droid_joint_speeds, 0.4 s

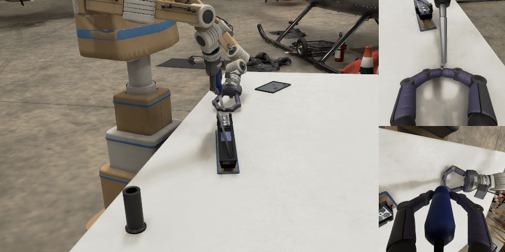R joints 91 23 -103 90 -53 17 59, 394 -66 125, -12 48 -87, -15 85 50, 26, tips 0 -22 146, 0 20 146. L joints 38 26 -69 78 -31 6 121, 386 1 4, 15 -85 -50, -98 -18 0, 0, tips 0 7 130, 0 -5 130. Torso joints 496. Base. Camera 1042 -1380 558, -47 80 -37, 87 49 -6

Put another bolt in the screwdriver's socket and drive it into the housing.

[-0.03, -0.03, -0.01, -0.03, 0.02, -0.02, -0.01, 0.91, 0.000, 0.000, 0.000, 0.000, 0.000, 0.000, 0.00, 0.00, 0.00, 0.00, 0.00, 0.00, 0.00, 1.00, 0.000, 0.004, 0.001, 0.000, -0.006, 0.004, 0.003, 0.000, 0.000, 0.000]
